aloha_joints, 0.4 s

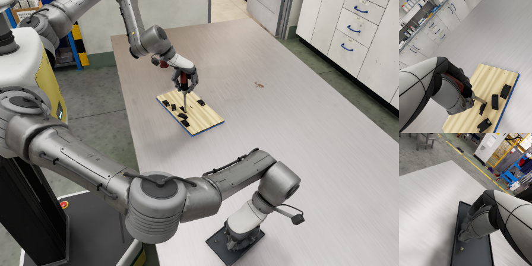R joints 65 67 -78 81 101 -106 -159, 557 -507 6, 1 -3 -100, -99 -11 -1, 0, tips 19 45 122, 20 57 123, 7 48 70, -11 45 63. L joints 98 62 -109 133 44 -57 95, 572 120 129, -3 3 -100, -96 26 3, 19, tips 15 -30 134, 26 -65 134, 8 -66 135, -11 -47 60. Torso joints 617. Base. Camera 327 -848 794, 22 70 -67, 95 -30 0
[1.719, 1.079, -1.906, 2.328, 0.773, -0.992, 1.660, 0.19, 0.015, -0.030, 0.134, 0.026, -0.065, 0.134, 0.008, -0.066, 0.135, -0.011, -0.047, 0.060, 1.128, 1.163, -1.369, 1.412, 1.771, -1.850, -2.775, 0.00, 0.019, 0.045, 0.122, 0.020, 0.057, 0.123, 0.007, 0.048, 0.070, -0.011, 0.045, 0.063, 0.617, 0.000, 0.000, 0.000]

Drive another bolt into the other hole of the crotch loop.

[1.714, 1.081, -1.905, 2.329, 0.769, -0.991, 1.661, 0.04, 0.007, -0.060, 0.123, 0.023, -0.052, 0.129, 0.006, -0.055, 0.130, -0.011, -0.047, 0.060, 1.126, 1.161, -1.370, 1.408, 1.771, -1.849, -2.777, 0.00, 0.019, 0.049, 0.120, 0.020, 0.053, 0.121, 0.007, 0.048, 0.070, -0.012, 0.046, 0.062, 0.616, 0.000, 0.000, 0.000]
